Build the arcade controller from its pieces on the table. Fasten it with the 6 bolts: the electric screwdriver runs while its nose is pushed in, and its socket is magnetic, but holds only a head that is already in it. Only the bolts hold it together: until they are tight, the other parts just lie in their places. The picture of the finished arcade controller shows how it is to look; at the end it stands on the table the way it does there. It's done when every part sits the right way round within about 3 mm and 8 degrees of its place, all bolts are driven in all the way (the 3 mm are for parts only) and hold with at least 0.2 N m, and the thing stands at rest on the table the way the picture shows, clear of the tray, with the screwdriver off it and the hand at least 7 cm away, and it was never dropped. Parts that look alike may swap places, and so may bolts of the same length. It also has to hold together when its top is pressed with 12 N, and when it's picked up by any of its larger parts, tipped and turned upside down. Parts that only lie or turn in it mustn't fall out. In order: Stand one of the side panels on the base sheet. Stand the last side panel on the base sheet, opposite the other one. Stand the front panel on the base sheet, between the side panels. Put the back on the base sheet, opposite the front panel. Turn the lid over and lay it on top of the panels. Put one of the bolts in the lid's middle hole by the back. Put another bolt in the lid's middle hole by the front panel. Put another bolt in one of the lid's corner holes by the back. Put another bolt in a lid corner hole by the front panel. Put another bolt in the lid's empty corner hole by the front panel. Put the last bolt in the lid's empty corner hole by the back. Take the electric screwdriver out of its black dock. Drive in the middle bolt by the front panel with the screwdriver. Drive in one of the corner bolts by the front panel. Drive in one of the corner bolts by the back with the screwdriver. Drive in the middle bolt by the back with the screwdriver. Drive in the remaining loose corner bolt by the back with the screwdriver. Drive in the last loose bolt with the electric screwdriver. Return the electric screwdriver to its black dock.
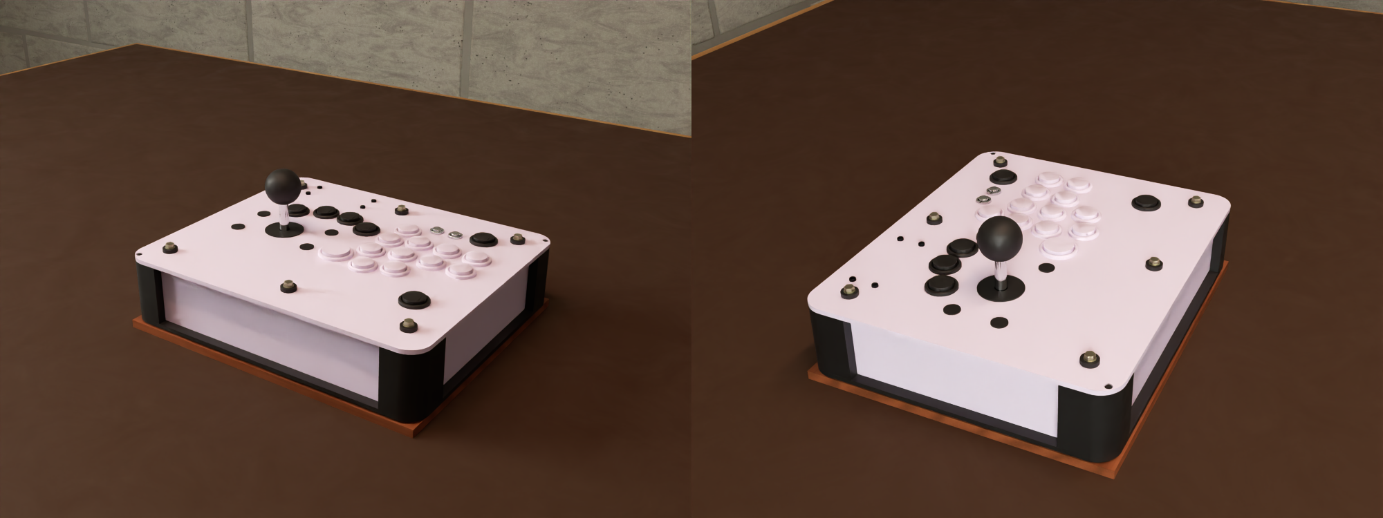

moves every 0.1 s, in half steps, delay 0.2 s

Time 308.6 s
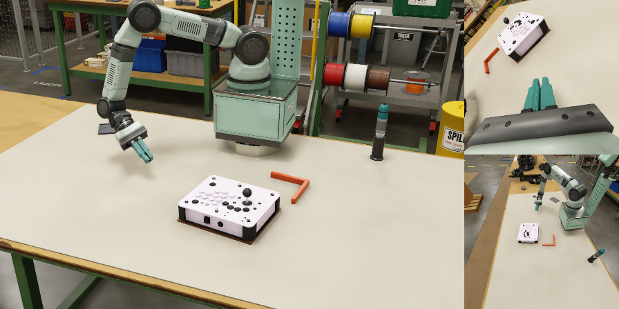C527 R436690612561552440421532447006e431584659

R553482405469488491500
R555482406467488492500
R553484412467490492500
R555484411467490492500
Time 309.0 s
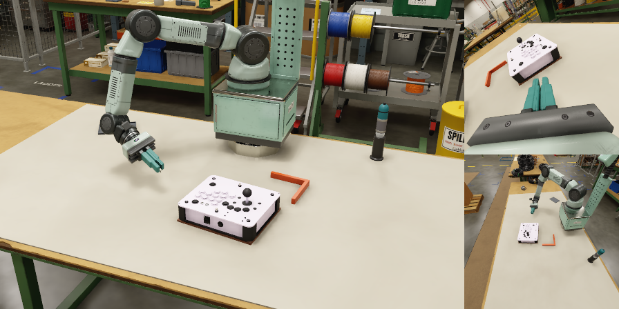C527 R448687592570535437429523433006e431591653

R553484412470492493500
R556486408470492493500
R554492416470494493500
R545500430474496493500
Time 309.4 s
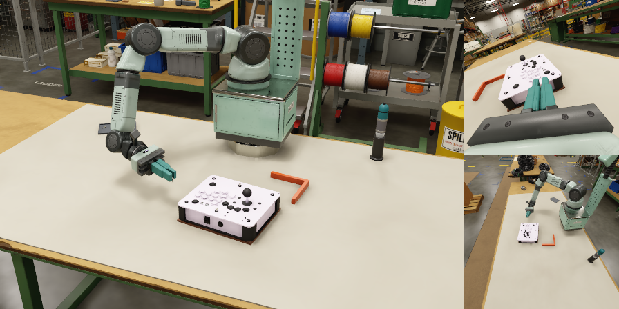C527 R460683572576516437435509424006e432601646

R532510448481498494500
R521518462487498496500
R511520478493500499500
R506520490
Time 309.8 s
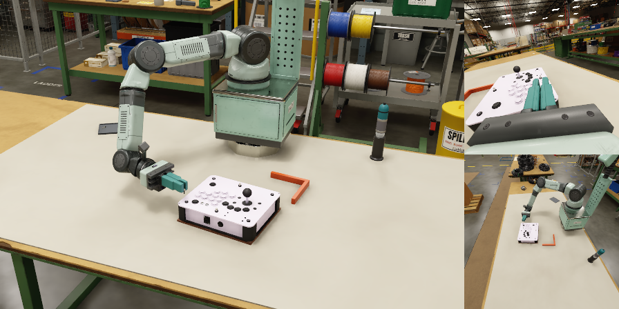C527 R469684559579501438438499421006e434613638

R501514497
R499506498500500500500
hold
hold
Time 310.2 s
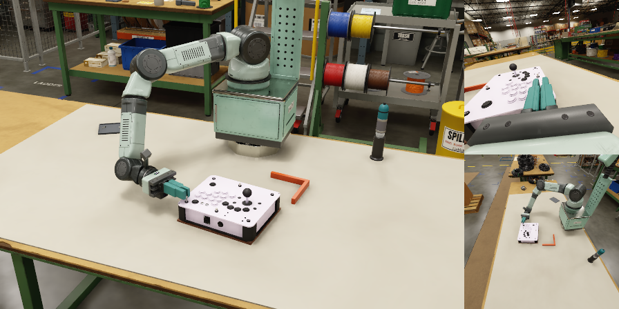C527 R470687556579500438438497422006e436619636

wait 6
R500502500
R500504500
R502504499
hold
hold
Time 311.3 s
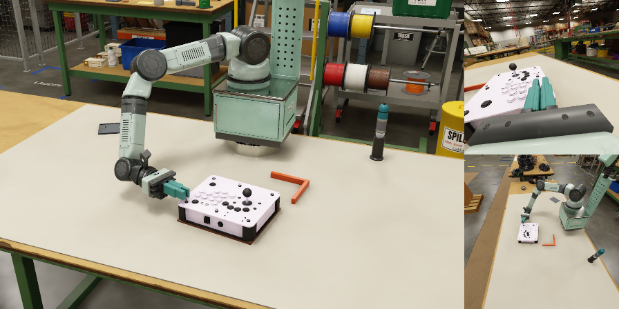C527 R470688556579500438438497421006e436620636

R501500502
hold
R500500500
hold
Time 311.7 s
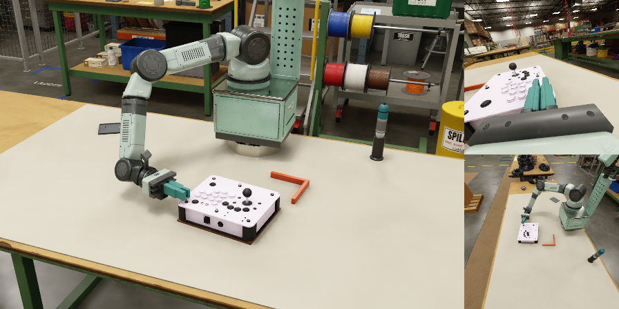C527 R470688556578500438438497422006e436620636

R499500498
hold
hold
R502502499
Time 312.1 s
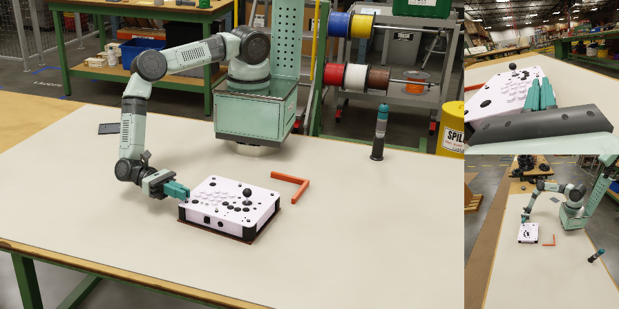C527 R470688556579500438438497421006e436620636

R503502501
hold
R500502500
hold
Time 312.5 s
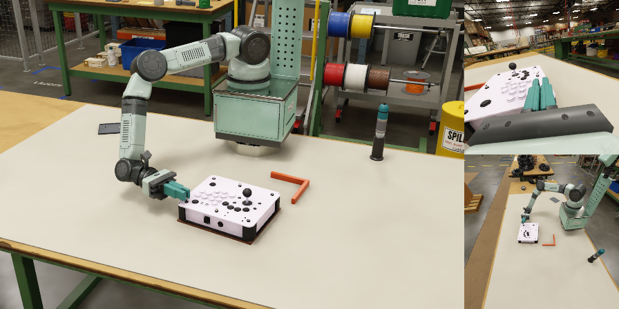C527 R470688556578500438438497422006e436620636

hold
hold
hold
hold
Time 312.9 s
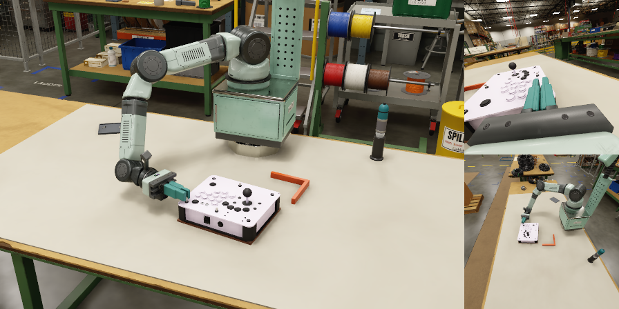C527 R470688556579500438438497421006e436620636

hold
hold
hold
hold
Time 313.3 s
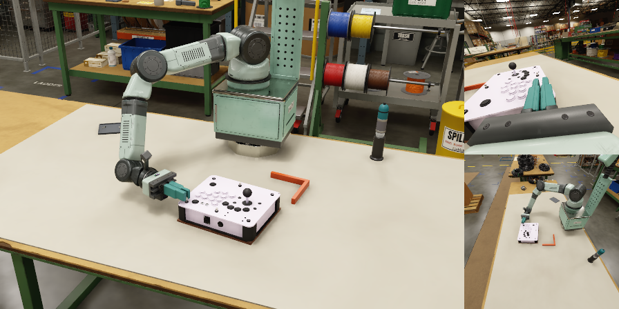C527 R470688556579500438438497421006e436620636

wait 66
R500502500
R500504500
R501504502499500498515
R498502501499500498507
hold
R500500500
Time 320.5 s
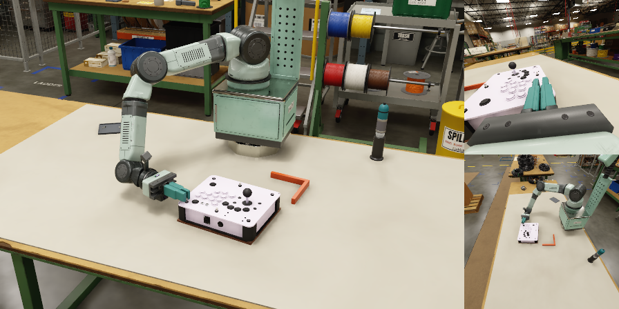C527 R470689556579499438438497421012e436621636

hold
hold
R500498500
R502492499
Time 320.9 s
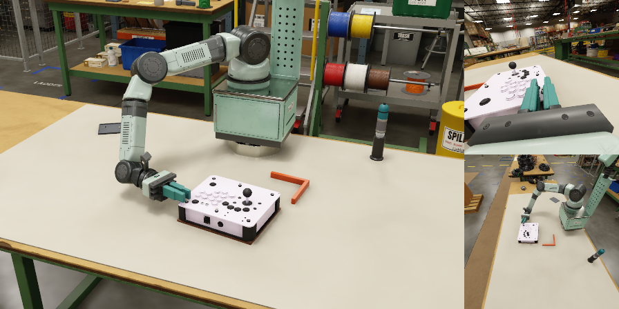C527 R470689556579499438438497421013e436622636

R501486502501500502500
R494480510503502501500
R486480521507506501500
R476484537513512500500
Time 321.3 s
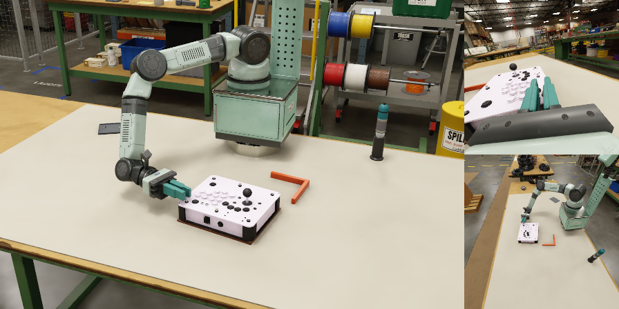C527 R470687557579500438438497422013e436620636

R467490553518518500500
R459498568521520498500
R454506577524524499500
R453510583527526500500
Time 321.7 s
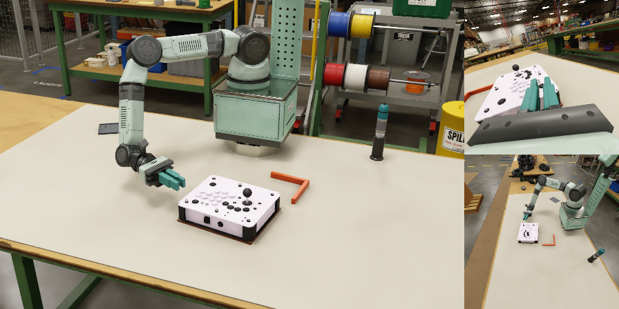C527 R464684566572507430430505429013e432610643

R449510585527524500500
R448510583527524500500
R450512582529524499500
R450512586529526499500
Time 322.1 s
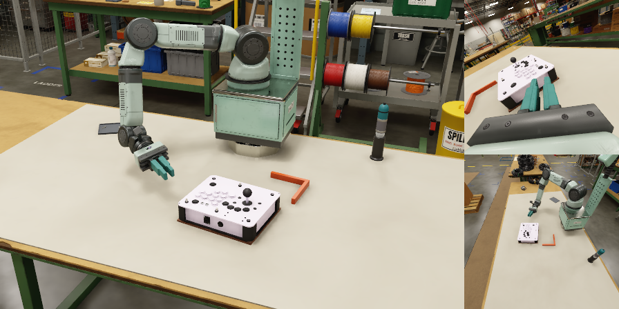C527 R454686584558521421418518445013e428599657

R449512589527526500500
R449510589527526500500
R451508588529526499500
R455508586529524499500
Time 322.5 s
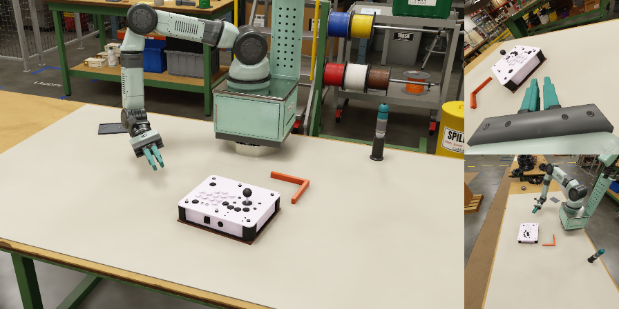C527 R443689602542537417410528467013e428589669

R453508592527526500500
R453508592527526500500
R452510595529526499500
R450512595529524499500
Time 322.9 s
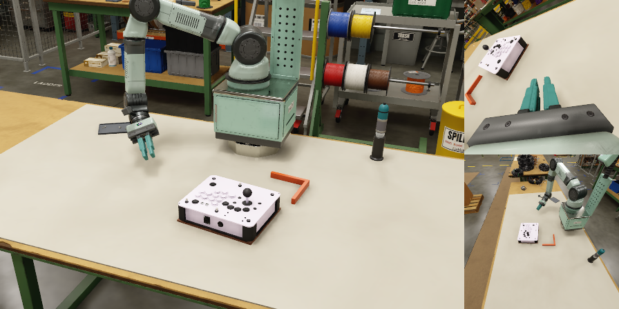C527 R433690622526553420406533491013e430580677

R451512597527524500500
R451514597527526500500
R454514594527526500500
R456512593530526501500
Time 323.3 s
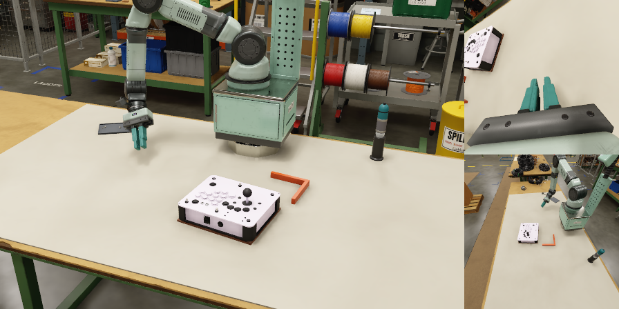C527 R422693642513569428407533515013e433573682

R460508593530526501500
R458506594527526500500
R454506598527526500500
R456508597529526499500
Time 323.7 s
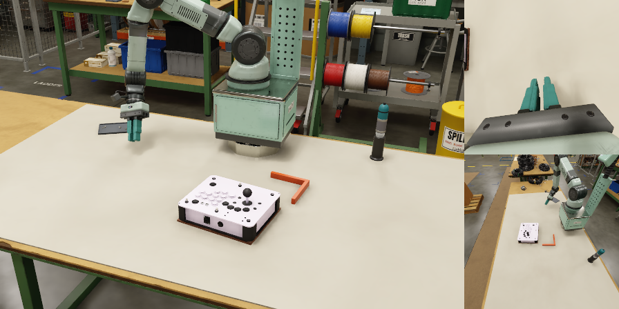C527 R413695663500582443412528540013e435569684

R460512597529526499500
R463512598527524500500
R465510599527524500500
R465510597527526500500
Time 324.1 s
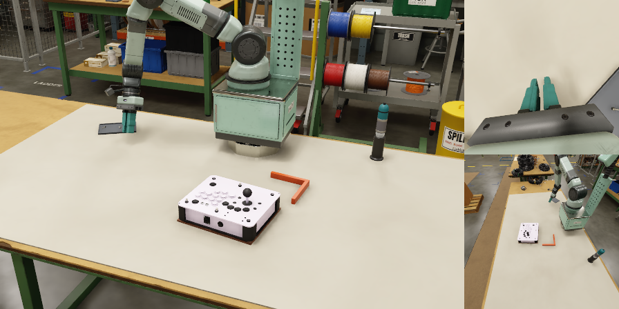C527 R404697684492592461423518560013e435569685

R464510593527524500500
R471516578522520500500
R477520561518516500500
R486524539512510501500
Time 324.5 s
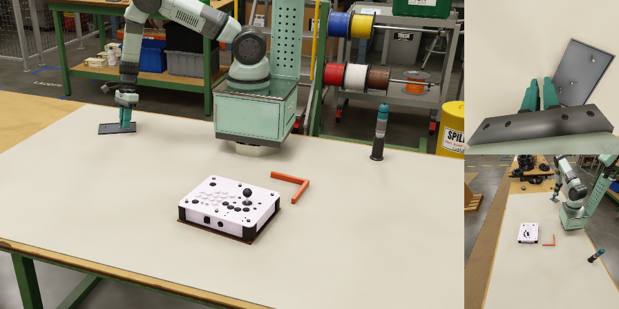C527 R396699704487597481435506575013e434572684

R490526521507506501500
R497522508
R501514502
R502510499
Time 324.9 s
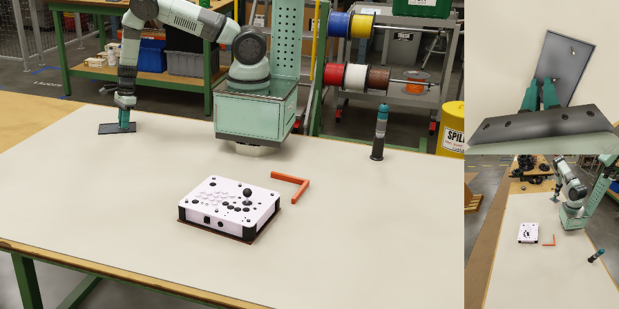C527 R394704711486598489440500580013e431577684

R502506499
R500504500
R500504500
hold
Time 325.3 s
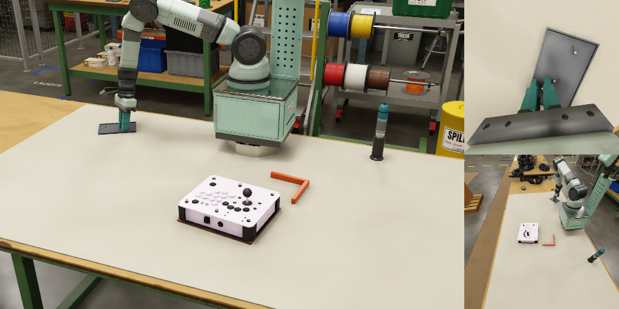C527 R394706712486598490440500580013e430579685

hold
R501500502
hold
hold
hold
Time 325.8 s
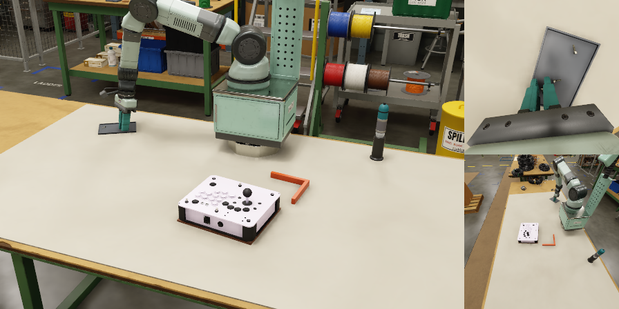C527 R394707712486598490440500580013e430580685

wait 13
R500500500500500500487
hold
hold
hold
R501498497
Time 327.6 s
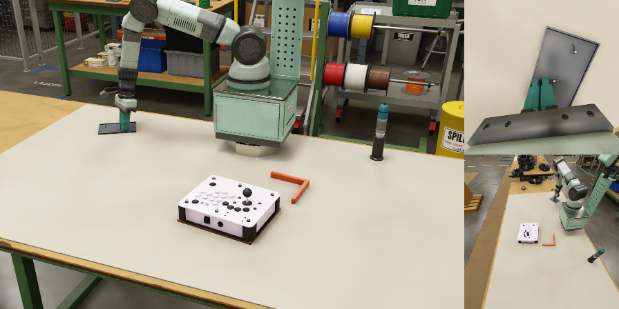C527 R394707712486598489440500580006e430580685

R501490497
R503478492498498501500
R506466477494496501500
R509458457489492501500
R511450438486488503500
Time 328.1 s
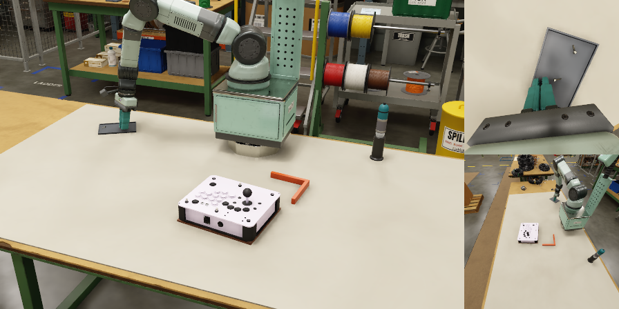C527 R394704711486598489440500580006e431577684

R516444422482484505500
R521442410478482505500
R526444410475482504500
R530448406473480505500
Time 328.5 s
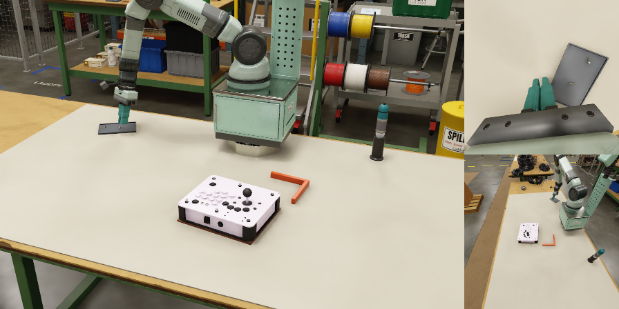C527 R397694698485596478433506574006e436567683

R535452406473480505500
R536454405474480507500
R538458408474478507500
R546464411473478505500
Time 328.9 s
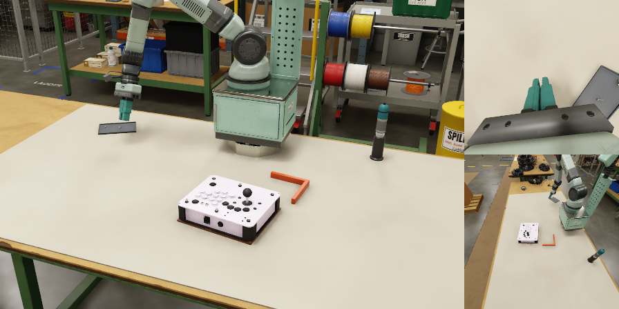C527 R403683678486590459423516562006e443557682

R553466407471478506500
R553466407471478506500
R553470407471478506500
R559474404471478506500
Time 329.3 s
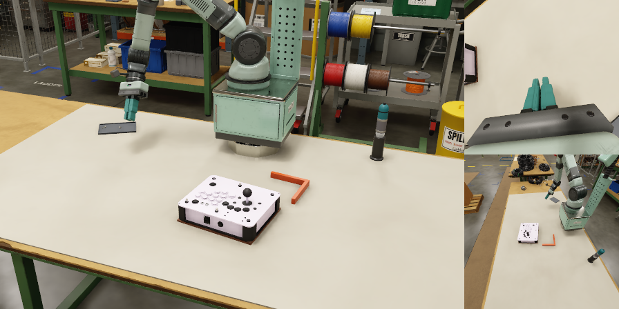C527 R413674658489579440413522545006e447552683

R563480409471478506500
R570486408470476507500
R574492412470476507500
R577496418470476507500
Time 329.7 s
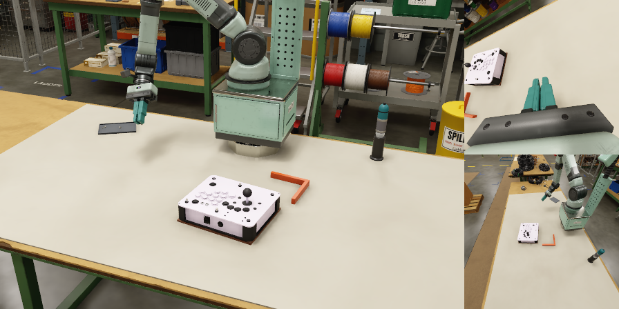C527 R425669638497565424407525525006e448551681

R580500420470476507500
R582502424470476507500
R582504428470476507500
R582508435470476507500
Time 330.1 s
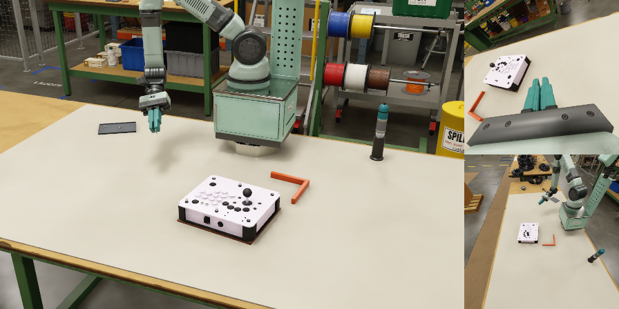C527 R442668620509547412403523503006e442559679

R586512440470476507500
R588516443471476506500
R587522446471476506500
R588530448470476507500
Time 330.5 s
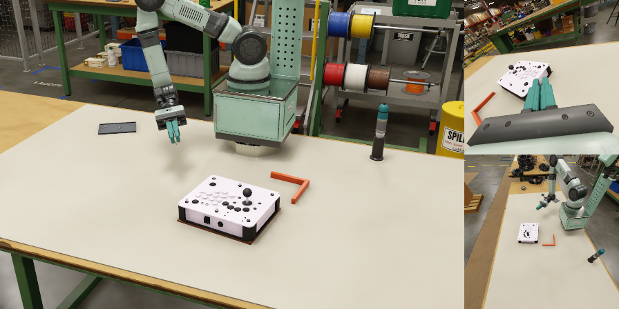C527 R460669605523527407403516480006e433574673

R583536455471478506500
R572544465476480506500
R559550474480484506500
R540546482487490505500
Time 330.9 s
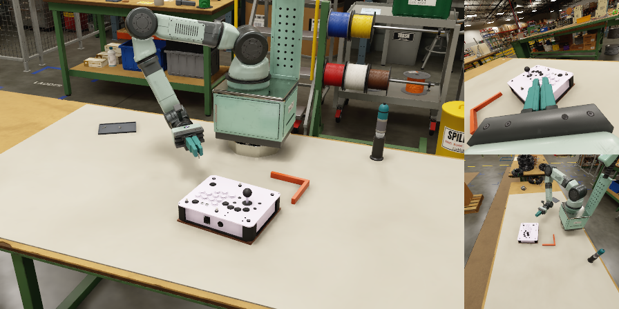C527 R478675594538509408408505462006e427595663

R526538489492494502500
R512528496
R503518501500498500500
R498508501
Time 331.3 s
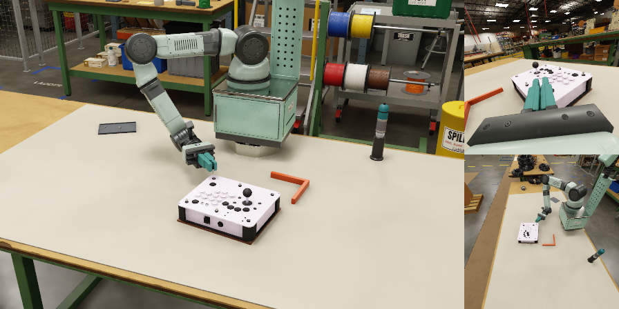C527 R488685590546499411411498454006e427612656

hold
hold
R500500500
hold
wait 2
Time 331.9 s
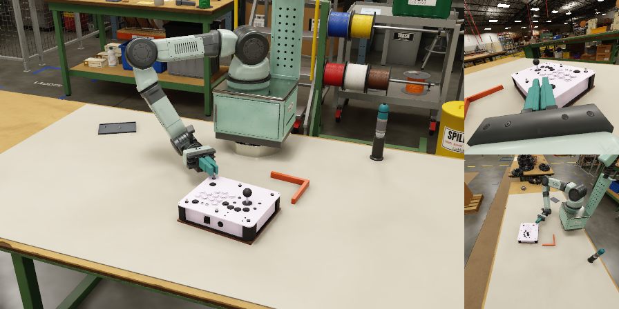C527 R488687590547499412412498453006e427614656

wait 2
R500502500
R499504498
hold
R501502497
R502502499
R501502502
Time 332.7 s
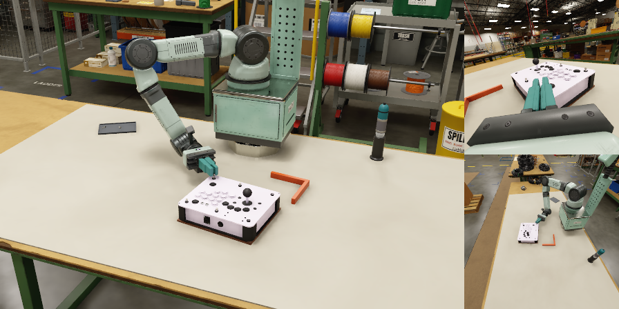C527 R488688590547499412412498453006e427615656

hold
R499502503
R496502502
hold
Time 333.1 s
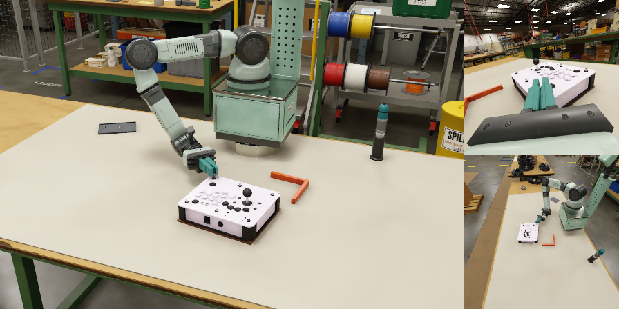C527 R488688590547499412412498453006e427615656

R497502499
R501502497
hold
hold
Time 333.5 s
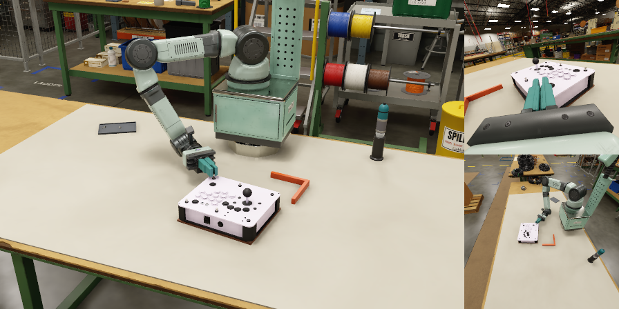C527 R488688590547499412412498453006e427615656

hold
R500500500
hold
hold
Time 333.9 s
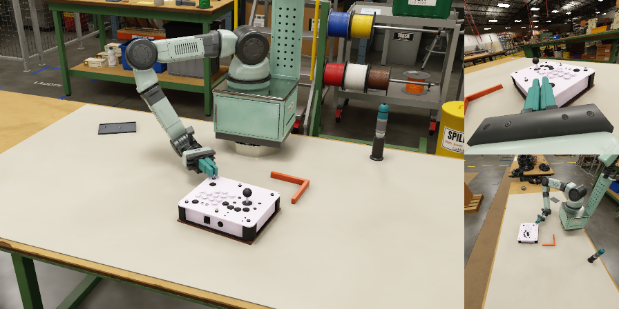C527 R488688590547499412412498453006e427615656

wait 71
R500502500
R500506500
R500506500
R502504499500500500515
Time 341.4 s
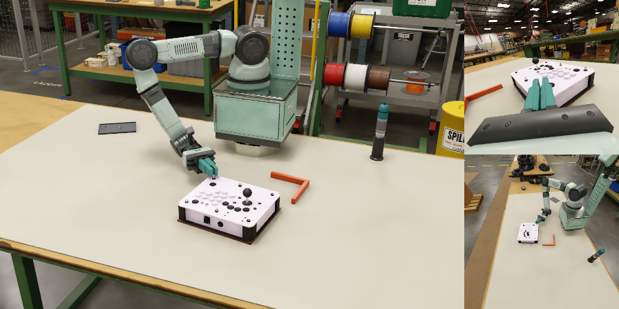C527 R488688590547499412412498453006e427615656

R500502500500500500507
hold
R500500500
hold
